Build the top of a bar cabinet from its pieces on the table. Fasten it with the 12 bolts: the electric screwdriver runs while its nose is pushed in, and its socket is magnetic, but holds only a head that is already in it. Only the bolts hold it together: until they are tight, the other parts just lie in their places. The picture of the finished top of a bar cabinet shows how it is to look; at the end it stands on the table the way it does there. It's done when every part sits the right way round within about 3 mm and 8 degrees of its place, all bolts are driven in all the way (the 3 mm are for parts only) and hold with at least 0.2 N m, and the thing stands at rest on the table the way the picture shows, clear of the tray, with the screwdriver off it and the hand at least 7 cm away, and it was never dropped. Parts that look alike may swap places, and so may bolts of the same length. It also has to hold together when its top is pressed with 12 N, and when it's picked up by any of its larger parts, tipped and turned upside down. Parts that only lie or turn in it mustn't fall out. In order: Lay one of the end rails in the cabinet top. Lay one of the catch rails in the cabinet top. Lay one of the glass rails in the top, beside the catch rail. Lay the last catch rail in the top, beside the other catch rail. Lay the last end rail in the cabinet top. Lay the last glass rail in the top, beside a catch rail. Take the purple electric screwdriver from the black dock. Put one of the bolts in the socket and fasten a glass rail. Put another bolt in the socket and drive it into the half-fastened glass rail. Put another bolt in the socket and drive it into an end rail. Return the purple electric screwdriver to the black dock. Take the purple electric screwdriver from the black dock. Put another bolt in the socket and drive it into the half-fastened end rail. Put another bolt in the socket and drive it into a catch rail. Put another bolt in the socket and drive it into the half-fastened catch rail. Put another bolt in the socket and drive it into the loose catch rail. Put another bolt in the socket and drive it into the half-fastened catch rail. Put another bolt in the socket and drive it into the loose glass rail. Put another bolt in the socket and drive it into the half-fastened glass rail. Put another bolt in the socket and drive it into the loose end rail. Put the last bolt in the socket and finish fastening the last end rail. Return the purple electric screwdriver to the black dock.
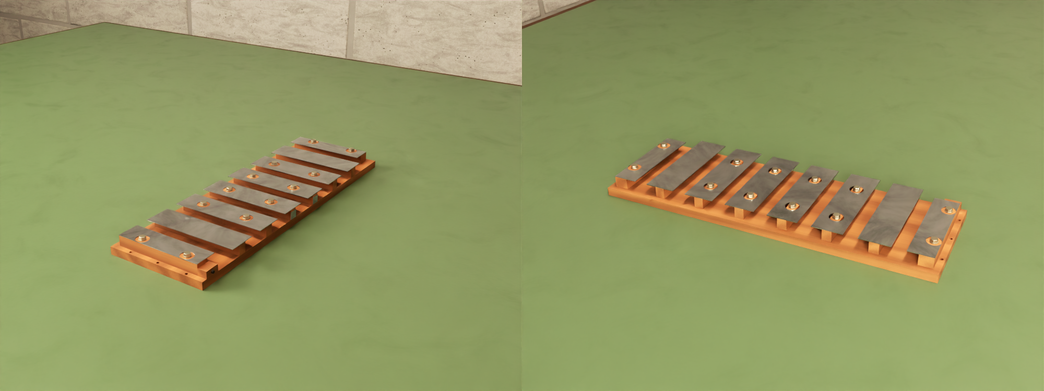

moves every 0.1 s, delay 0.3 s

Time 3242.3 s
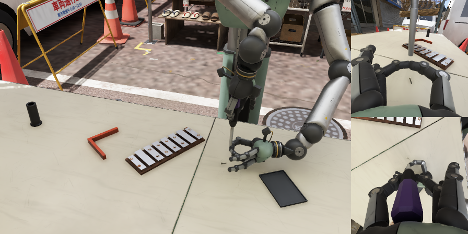C533 R547646474491599512562496578021t500479644i523587642m500517645r477578645e524552531 L547683474400500498498500600000t500507628i523422645m500495630r477422645e655634531

R470498522498503499500 L499496504503499466500i500487491m500495501r500488491e517473479
R465497527498504498500 L498496505504499460500i500492494r500491493
R461498528497504498500e445491518 L498497504503498455500
R459500527497504498500 L498499505503498454500r500498498
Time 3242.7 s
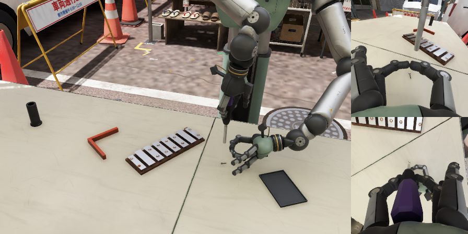C533 R539646479492599510564498576021t500479644i523587642m500517645r477578645e506548533 L547684474405530498497496600003t500511629i523403634m500491630r477404635e664627526

R459502527498504498500 L498499504502497454500
R462503526498504498500 L498502503501497455500
R464502526497504498500 L498502502501497461500
R463500526497504498500e462498529 L498504503501498468500e415468492
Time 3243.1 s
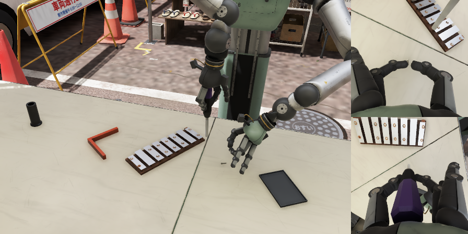C533 R524646489495600506569499573021t500479644i523587642m500517645r477578645e487545540 L547684476436577500491493599005t500512629i523397629m500489631r477397629e656616515

R465498524498503499500 L499505504500499477500
R472498521499503499500 L500504503500499487500e458485504
R480499516499503499500 L501504503500499494500
R487499511 L502502501
